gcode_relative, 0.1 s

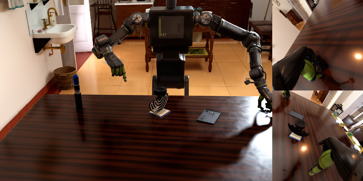R 475 -288 217, -5 5 -100, 70 71 0, 71, tips 15 -13 123, 15 103 124, 6 44 74, -10 41 66, -21 39 59. L 449 539 -1, 4 -5 -100, -77 -64 0, 8, tips 18 -31 106, 18 -64 107, 7 -44 74, -10 -40 66, -22 -39 59. Base. Camera 2046 0 828, -91 -11 -40, -11 99 -4

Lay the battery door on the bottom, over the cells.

T1 G91 G1 X0.0 Y0.0 Z0.0 A0.0 B0.0 C0.0 S71.4
T2 G91 G1 X0.0 Y0.0 Z0.0 A0.0 B0.0 C0.0 S5.8
T2 M100 (thumb) 0.6 -3.2 -0.4
T2 M100 (index) 0.1 4.1 0.1
